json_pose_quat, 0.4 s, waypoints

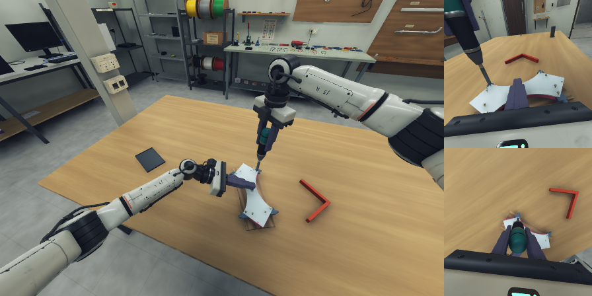R 562 -158 200, 0 0 -100, -86 -50 0, 36. L 471 -117 60, -3 -93 -36, -100 3 0, 0. Base. Head 0 44. Camera 151 0 576, 72 0 -69, 0 -100 0
{"right": {"position": [0.562, -0.158, 0.200], "rotation": [0.000, -0.867, 0.499, -0.001], "gripper": 0.036}, "left": {"position": [0.471, -0.117, 0.060], "rotation": [0.406, 0.575, -0.593, 0.392], "gripper": 0.000}, "base": [0.000, 0.000, 0.000], "head": [-0.002, 0.766]}

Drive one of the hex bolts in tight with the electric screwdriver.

{"right": {"position": [0.563, -0.158, 0.199], "rotation": [-0.003, -0.867, 0.499, -0.002], "gripper": 0.000}, "left": {"position": [0.471, -0.116, 0.054], "rotation": [0.403, 0.578, -0.595, 0.387]}}
